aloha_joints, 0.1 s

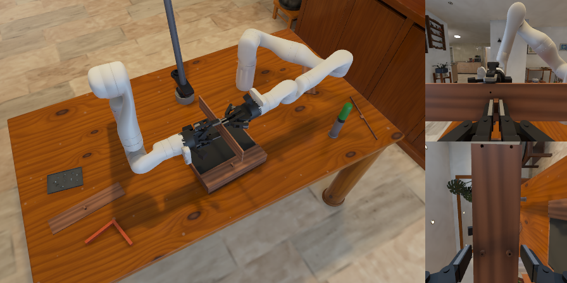R joints -4 45 0 117 -86 91 73, 450 -49 1040, 0 100 0, 0 0 -100, 76. L joints -41 92 -88 123 2 3 90, 437 -6 1040, 7 -100 -1, -100 -7 0, 7. Camera 1078 -391 1966, -51 27 -82, 45 89 1
[-0.709, 1.597, -1.539, 2.146, 0.041, 0.059, 1.567, 0.08, -0.071, 0.793, 0.004, 2.050, -1.498, 1.595, 1.271, 0.89]

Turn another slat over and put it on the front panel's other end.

[-0.715, 1.592, -1.538, 2.148, 0.041, 0.056, 1.567, 0.00, -0.115, 0.768, 0.060, 2.048, -1.424, 1.624, 1.255, 0.98]
